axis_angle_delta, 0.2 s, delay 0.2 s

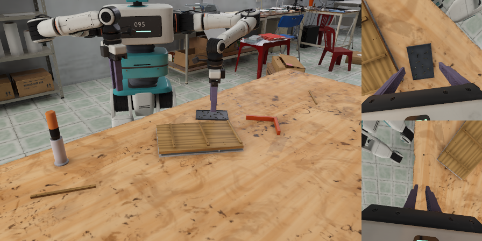R 451 -110 198, 0 0 -100, 91 42 0, 26. L 375 300 62, 0 0 -100, -97 24 0, 116. Base. Camera 1519 -45 580, -88 15 -45, 17 99 0

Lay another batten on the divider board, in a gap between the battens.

right position: 0.3 1.5 0.0; rotation: 0.02 0.02 1.00 1.7
left position: -1.0 1.2 0.0; rotation: 0.00 0.01 1.00 1.9
base: 0.0 0.0 3.5
